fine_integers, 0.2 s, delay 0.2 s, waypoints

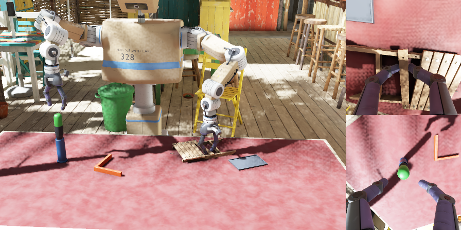R 474 -314 271, 0 0 -100, 50 87 0, 64, tips 0 -41 146, 0 40 146. L 378 351 27, 0 0 -100, 53 -85 1, 13, tips 0 16 145, 0 -14 146. Base. Camera 1936 271 828, -93 -5 -37, -6 100 0
47365,-31416,27103,8124,30322,-46,6420,0,-4064,14584,0,4016,14599,37820,35107,2652,30162,8619,34,1343,0,1636,14522,0,-1367,14556,0,0,0

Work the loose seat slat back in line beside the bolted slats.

47366,-31495,27076,8125,30320,23,6438,0,-4164,14565,0,4069,14596,37797,35081,2729,30163,8614,40,2316,0,2146,14534,0,-1915,14570,-1,-10,-1
